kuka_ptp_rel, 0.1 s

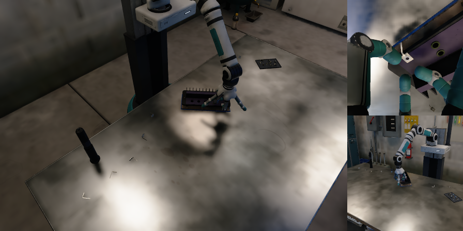R joints 11 65 72 7 49 -145, 669 -99 56, -9 11 -99, -62 77 14, 30, tips 0 -22 131, 111 -36 131, 13 19 131, -14 19 131, -109 -35 133. Torso joints 755. Base. Camera 1099 -891 973, -47 45 -76, 70 71 -1

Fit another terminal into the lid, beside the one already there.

PTP_REL {A1 -0.04, A2 0.49, A3 -0.03, A4 -0.18, A5 -0.63, A6 -0.39}
GRIP(17.8)
SET_index({index_x -1.4, index_y 0.4, index_z 1.2})
SET_little({little_x 2.4, little_y 0.9, little_z 1.9})
